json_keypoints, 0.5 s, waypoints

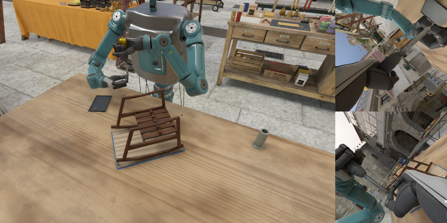R 452 58 204, -62 76 19, 78 63 3, 0, tips 18 40 106, 19 53 108, 7 44 65. L 515 41 360, 97 -26 -2, 26 97 -2, 0, tips 35 -63 103, 20 -36 69, 5 -36 68. Base. Camera 1086 590 678, -68 -34 -65, -46 89 1
{"right": {"points": [526.7, -33.4, 181.8, 444.7, 51.9, 204.0, 460.3, 64.4, 204.6], "thumb": [17.7, 40.5, 106.1], "index": [18.9, 53.2, 107.6], "middle": [6.7, 44.4, 65.3]}, "left": {"points": [399.5, 72.4, 362.6, 517.9, 50.9, 359.8, 512.8, 31.6, 360.2], "thumb": [35.3, -62.9, 103.0], "index": [19.7, -36.1, 69.4], "middle": [5.0, -35.5, 68.4]}, "base": [0.0, 0.0, 0.000]}

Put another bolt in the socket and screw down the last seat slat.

{"right": {"points": [522.1, -36.9, 182.1, 444.0, 51.9, 204.4, 460.1, 63.8, 205.0], "thumb": [18.1, 42.9, 105.0], "index": [19.9, 50.3, 106.6]}, "left": {"points": [399.1, 72.3, 363.2, 517.6, 50.9, 360.2, 512.4, 31.6, 360.7], "thumb": [34.3, -63.9, 103.1], "index": [22.1, -46.1, 55.5], "middle": [6.0, -46.5, 58.4]}, "base": [0.1, 0.3, 0.000]}
